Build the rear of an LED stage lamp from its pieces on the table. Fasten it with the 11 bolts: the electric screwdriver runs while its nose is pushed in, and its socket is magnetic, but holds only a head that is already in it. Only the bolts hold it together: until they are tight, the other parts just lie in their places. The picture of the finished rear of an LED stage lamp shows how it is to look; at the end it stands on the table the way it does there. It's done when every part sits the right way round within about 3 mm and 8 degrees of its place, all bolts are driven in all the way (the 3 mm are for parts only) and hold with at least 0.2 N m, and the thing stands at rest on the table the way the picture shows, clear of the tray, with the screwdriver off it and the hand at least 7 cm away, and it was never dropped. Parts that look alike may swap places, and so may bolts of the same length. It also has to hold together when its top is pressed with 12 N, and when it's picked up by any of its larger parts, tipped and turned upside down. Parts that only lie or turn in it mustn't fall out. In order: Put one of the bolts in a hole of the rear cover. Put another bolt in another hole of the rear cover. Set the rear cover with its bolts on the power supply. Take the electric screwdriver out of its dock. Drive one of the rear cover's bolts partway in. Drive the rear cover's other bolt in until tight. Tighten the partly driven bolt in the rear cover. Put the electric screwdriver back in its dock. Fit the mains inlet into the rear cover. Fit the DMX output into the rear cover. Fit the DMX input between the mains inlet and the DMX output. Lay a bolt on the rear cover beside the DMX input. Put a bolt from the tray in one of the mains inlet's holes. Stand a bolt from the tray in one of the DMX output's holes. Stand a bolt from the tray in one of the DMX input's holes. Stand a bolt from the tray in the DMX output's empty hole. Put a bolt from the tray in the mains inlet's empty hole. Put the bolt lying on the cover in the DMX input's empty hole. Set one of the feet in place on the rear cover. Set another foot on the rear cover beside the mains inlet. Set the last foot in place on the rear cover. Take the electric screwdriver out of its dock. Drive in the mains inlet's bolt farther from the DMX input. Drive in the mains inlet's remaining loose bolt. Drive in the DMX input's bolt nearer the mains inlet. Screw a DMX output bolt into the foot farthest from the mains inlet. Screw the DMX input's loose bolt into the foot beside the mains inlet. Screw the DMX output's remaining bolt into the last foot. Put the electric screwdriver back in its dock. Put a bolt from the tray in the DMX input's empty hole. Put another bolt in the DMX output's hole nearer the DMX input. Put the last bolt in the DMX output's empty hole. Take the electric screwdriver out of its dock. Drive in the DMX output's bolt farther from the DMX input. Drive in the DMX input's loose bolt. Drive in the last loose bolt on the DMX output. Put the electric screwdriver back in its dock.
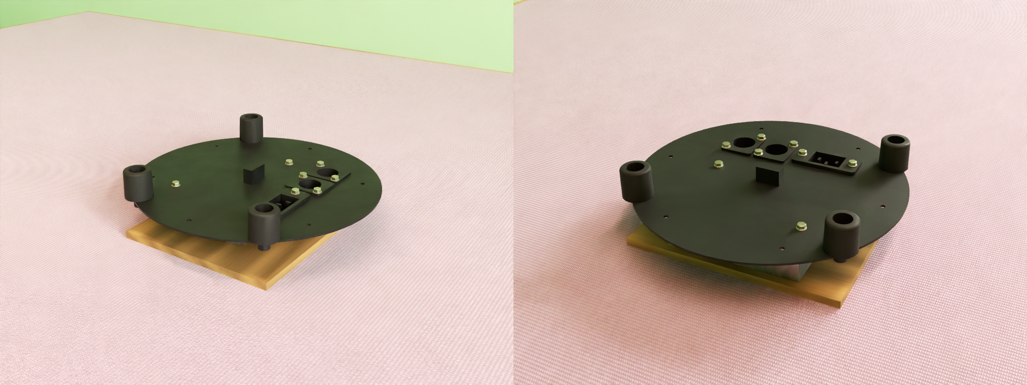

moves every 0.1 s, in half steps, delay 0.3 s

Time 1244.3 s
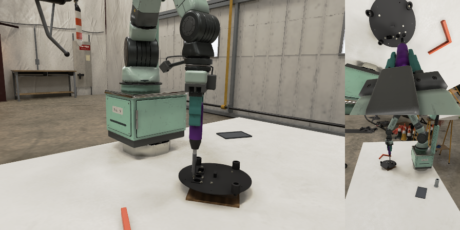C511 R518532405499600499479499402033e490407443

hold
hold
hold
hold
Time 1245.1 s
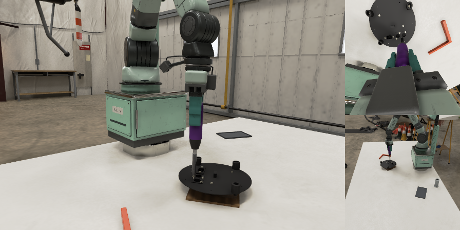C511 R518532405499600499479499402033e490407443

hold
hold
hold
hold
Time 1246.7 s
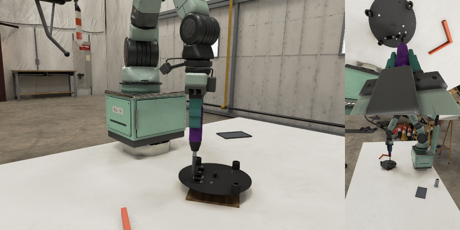C511 R518533405499600499479499402033e490407442

hold
hold
R500502500
R498506500
R498508500
R500510500
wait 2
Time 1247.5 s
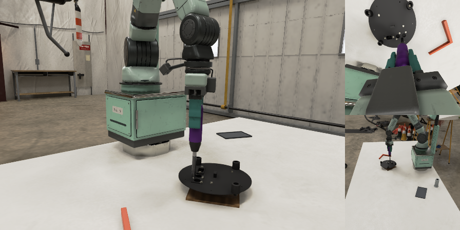C511 R518534405499600500479499402033e490408442

hold
R500508500
hold
hold
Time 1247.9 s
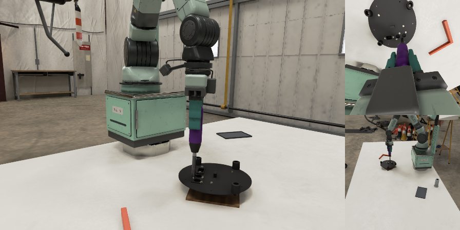C511 R518534405499600500479500402033e491408441

hold
hold
R498508502
hold
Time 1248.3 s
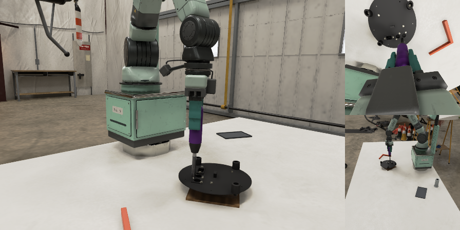C511 R518535405499600500479500402033e491408441

hold
R500506500
R500508500
hold
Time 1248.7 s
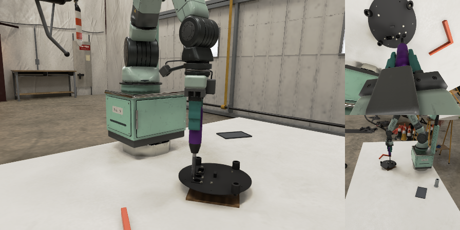C511 R518535405499600499479499402033e491408441

hold
hold
hold
hold
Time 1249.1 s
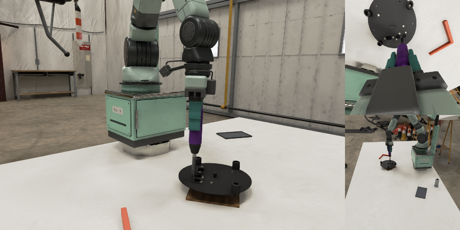C511 R518535405499600500479500402033e491408441

hold
hold
hold
hold
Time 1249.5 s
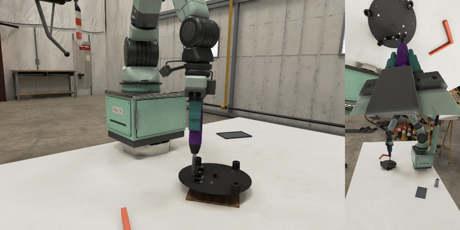C511 R518535405499600500479500402033e491408441

R500508500
hold
hold
hold
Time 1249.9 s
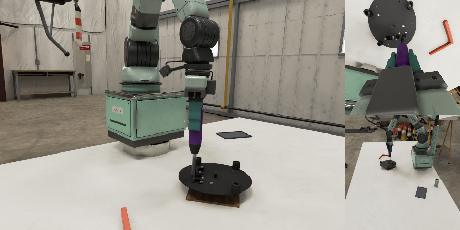C511 R518535405499600500479500402033e491408441

R500508502
hold
hold
hold
